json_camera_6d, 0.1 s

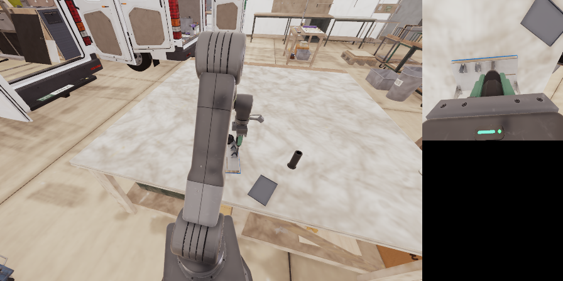R 148 0 853, 1 73 68, -4 68 -73, 32. Base. Camera 736, 0 -73 -68
{"arm": {"position": [0.148, 0.000, 0.853], "rotation": [0.999, 0.018, -0.038, -0.040, 0.680, -0.732], "gripper": 0.032}, "base": [0.000, 0.000, 0.000]}

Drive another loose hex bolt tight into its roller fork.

{"arm": {"position": [0.148, 0.001, 0.854], "rotation": [0.999, 0.028, -0.031, -0.042, 0.680, -0.732], "gripper": 0.000}, "base": [0.000, 0.000, 0.000]}
